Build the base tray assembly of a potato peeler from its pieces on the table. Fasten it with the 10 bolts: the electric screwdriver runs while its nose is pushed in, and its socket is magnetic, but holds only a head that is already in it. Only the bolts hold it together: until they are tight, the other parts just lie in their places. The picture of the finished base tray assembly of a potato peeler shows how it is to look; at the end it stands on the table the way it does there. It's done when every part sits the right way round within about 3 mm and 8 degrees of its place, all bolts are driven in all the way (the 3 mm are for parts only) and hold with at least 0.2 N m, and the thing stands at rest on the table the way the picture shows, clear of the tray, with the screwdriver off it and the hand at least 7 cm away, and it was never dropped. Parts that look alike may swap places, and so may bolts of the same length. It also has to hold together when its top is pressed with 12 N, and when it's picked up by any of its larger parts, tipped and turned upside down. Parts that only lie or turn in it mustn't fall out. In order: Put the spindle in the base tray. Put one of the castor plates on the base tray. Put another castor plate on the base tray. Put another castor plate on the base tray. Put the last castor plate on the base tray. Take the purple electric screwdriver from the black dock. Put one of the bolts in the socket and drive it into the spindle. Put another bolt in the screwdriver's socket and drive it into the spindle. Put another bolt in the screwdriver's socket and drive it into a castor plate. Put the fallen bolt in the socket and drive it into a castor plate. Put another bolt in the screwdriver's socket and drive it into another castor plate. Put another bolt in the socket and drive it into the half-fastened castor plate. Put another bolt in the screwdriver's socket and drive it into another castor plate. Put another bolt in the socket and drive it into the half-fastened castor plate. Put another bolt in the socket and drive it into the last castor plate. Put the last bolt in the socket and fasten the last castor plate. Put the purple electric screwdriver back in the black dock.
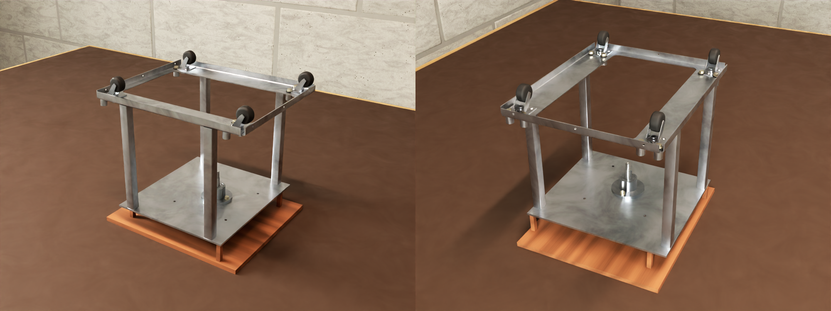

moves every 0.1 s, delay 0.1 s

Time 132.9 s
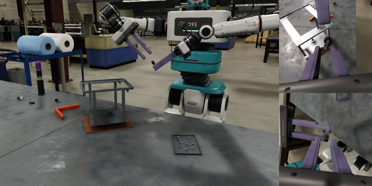C517 R515539523568571483431570517026e461498609 L523551520423561519523499597025e648499494

hold
R500501500
hold
hold
hold
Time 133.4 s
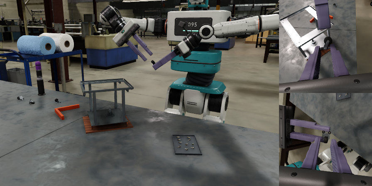C517 R516540523568571483431570517026e461498609 L523550520422560519523500597025e648499494

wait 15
R501501500
R504506499500499499500
R507510497
R509511496
R510510497
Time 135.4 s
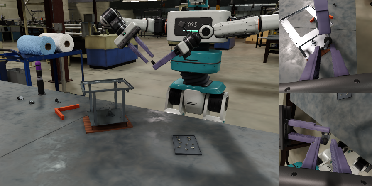C517 R519543522569570484432571516026e461500608 L523550519422560519523500597025e648499494

R508508498e501499497
R505506499 Le499496501
hold
hold
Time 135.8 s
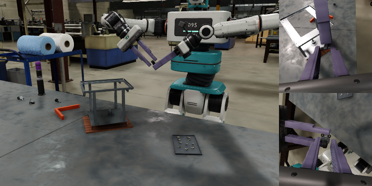C517 R521546522569570484432571517026e461500607 L523550519422560519523500597025e648498495

hold
R500500500500500500474
hold
hold
hold
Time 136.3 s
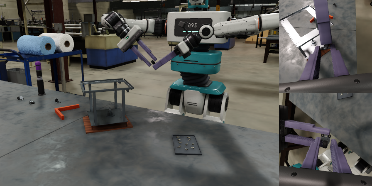C517 R521546522569570483432571516013e461500607 L523550520422560519523500597025e648498495

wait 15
L500499500500500500517
hold
hold
hold
hold
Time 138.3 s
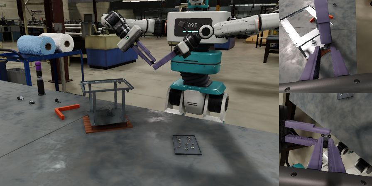C517 R521546522569570483432571517012e461500607 L523550520422560519523500597030e648498495

hold
hold
R497497500 L502499500
R493493501 L505497499
R489492500501502501500 L510493498
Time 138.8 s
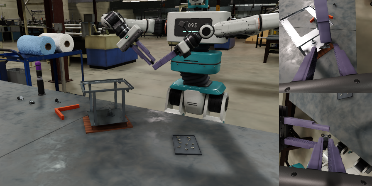C517 R520544522569570484432571517012e461500607 L524550519422560519523500597042e649498495

R487492498503504503500 L515490496500500499500
R486497494507507506500 L519491493499500495500
R486505489511512509500 L520495492497501491505
R483511483516519513500 L522499490496501486500
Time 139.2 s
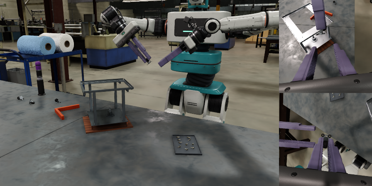C517 R514544519561578484429563532012e463495605 L531546517427566518524500597042e655495496

R480514479519524517500e517473471 L525503487495500481503
R477515477519528520500 L530504485494500475500
R475514476518531521500 L535505482493500471500
R475513476515530521500 L536505482493500471500
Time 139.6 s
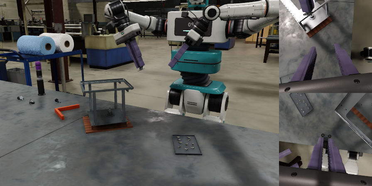C517 R505549511535593489435533569012e469487595 L543547511450586512524500597047e652488497

R477511478512528520500 L534504483493500473500
R482512483509523517500 L529503486493500477500
R487514488506517512500 L522502489495499481500
R492518492503511507500 L516502492496499486500e483488506
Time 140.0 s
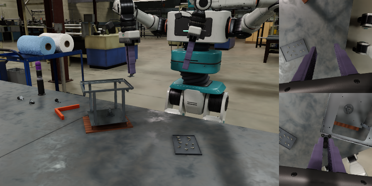C517 R496554502506600498463504593012e483481579 L557548505485599503524500597045e643479499

R497521496501505504500 L511501494497500491500
R500519499e503504496 L507500496498501494500
R501512499500500500500 L505500497499500496500
R501507499 L503500499499500497500
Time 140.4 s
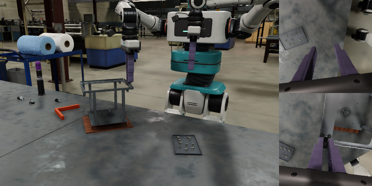C517 R495563500500600500469500595012e486484574 L561549502498600500524500597045e637475501

R500505500 L501500500
L500500500
hold
hold
hold
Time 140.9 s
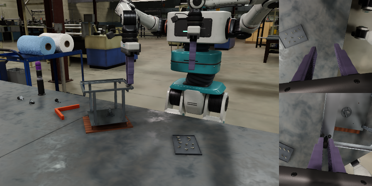C517 R495564500501600500469500595012e486484574 L562549502500600499524501597045e636475501

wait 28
R500501500
R500503500
R500505500501500500500
R500505500
R501504500
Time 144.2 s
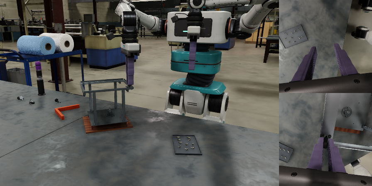C517 R495565500501600500469500595012e487485573 L562549502500600499524501597045e636475501

R500503501
R500502501
hold
hold
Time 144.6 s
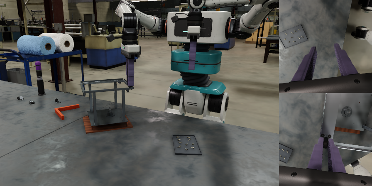C517 R495567500500600500469500595012e486486573 L562549502500600499524501597045e636475501

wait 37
R500501500500500500514
hold
hold
hold
hold
R500500500
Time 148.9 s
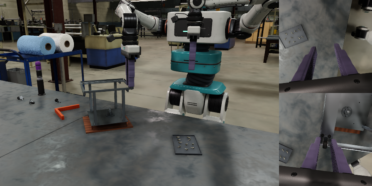C517 R495567500501600500469500595026e486486573 L562549502500600499524501597045e636475501

R500498500
R499491500
R500483501
R501476504
R502474511500500500503
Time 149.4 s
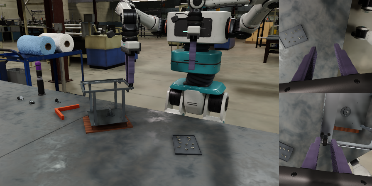C517 R495562501500600500469500595026e487484574 L562549502500600499524501597045e636475501

R503480522
R503488534500500499506
R504493543 L500500500
R505495548501500500503
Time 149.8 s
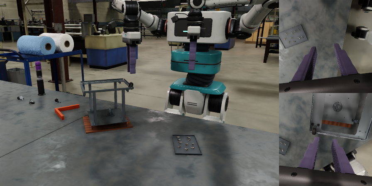C517 R496554512501600499469501595032e481477583 L562549502500600499524501597045e636475501

R506495550
R506495550501500500503
R505495550e486491541
R505495551501500499504
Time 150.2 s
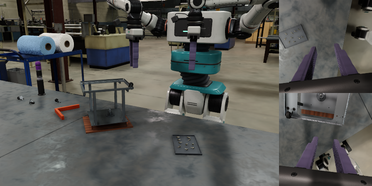C517 R499552534500600499469501595038e473472601 L562549502500600500524501597045e637475501

R505496550
R503497546
R502497539
R503497530
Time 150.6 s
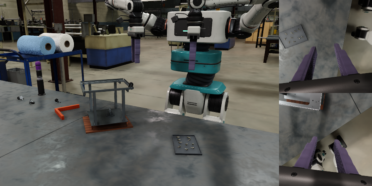C517 R500550555501600499469501595042e467471620 L562549502500600499524501597045e636475501

R502498519
R501499511501500500505
R501500505
R500500502
